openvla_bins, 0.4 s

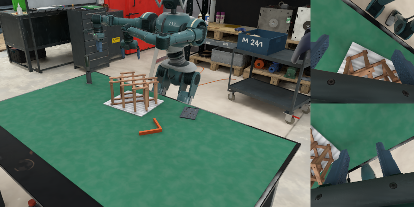R -398 -385 1939, -1 90 44, -49 -39 78, 46. L -173 -335 1943, 7 76 65, 95 15 -28, 106. Base. Camera 821, 1 -90 -44

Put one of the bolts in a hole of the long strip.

128 128 128 128 128 128 106 143 136 118 133 124 124 235 128 128 128
